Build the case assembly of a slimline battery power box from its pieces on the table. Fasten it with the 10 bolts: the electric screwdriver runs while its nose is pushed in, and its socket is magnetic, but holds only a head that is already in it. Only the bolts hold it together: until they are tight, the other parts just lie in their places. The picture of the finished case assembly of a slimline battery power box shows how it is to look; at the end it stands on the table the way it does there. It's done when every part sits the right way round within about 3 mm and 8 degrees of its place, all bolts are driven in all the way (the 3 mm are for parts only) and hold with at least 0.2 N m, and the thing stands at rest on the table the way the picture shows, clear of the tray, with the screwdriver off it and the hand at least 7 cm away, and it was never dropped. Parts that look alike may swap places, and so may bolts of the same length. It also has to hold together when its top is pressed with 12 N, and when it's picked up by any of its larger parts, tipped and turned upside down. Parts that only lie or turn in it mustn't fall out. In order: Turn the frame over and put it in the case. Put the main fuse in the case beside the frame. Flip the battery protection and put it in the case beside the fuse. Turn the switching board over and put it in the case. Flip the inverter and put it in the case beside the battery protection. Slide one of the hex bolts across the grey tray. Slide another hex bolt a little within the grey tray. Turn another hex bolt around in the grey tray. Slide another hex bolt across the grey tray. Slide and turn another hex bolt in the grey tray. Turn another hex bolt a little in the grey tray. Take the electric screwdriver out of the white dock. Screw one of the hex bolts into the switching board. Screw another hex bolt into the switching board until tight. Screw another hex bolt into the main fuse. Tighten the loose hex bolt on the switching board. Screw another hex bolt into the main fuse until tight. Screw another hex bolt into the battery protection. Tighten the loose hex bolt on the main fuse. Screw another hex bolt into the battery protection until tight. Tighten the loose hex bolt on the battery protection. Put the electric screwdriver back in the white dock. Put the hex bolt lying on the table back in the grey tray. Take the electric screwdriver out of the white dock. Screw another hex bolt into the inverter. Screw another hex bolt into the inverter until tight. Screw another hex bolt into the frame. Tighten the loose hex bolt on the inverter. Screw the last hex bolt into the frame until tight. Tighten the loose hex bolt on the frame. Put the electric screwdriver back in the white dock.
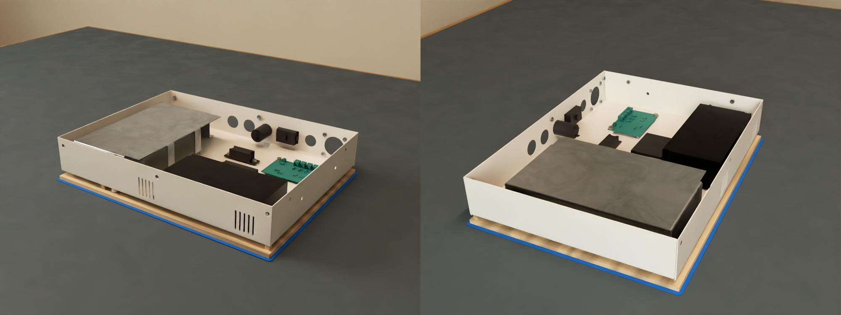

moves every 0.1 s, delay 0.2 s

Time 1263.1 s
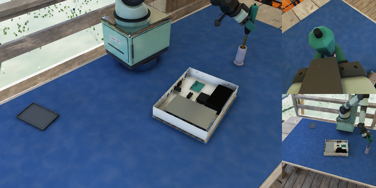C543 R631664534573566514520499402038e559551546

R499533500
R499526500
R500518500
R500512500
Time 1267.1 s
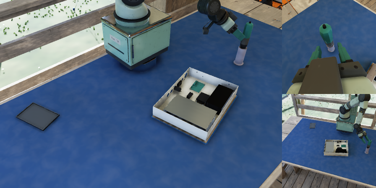C543 R618670532573566514520499402056e561553547

done
